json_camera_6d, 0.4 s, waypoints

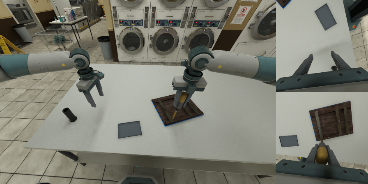R 224 64 546, 0 72 70, 100 5 -5, 35. L -243 45 607, 0 72 70, -23 68 -70, 80. Base. Camera 631, 0 -72 -70
{"right": {"position": [0.224, 0.064, 0.546], "rotation": [0.069, -0.694, 0.717, 0.998, 0.047, -0.050], "gripper": 0.035}, "left": {"position": [-0.243, 0.045, 0.607], "rotation": [0.973, 0.157, -0.167, -0.229, 0.680, -0.696], "gripper": 0.080}, "base": [0.000, 0.000, 0.000]}

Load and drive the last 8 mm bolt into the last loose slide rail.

{"right": {"position": [0.225, 0.067, 0.548], "rotation": [0.062, -0.691, 0.720, 0.998, 0.041, -0.047], "gripper": 0.025}, "left": {"position": [-0.242, 0.045, 0.608], "rotation": [0.973, 0.154, -0.170, -0.229, 0.676, -0.700], "gripper": 0.080}, "base": [0.000, 0.000, 0.000]}
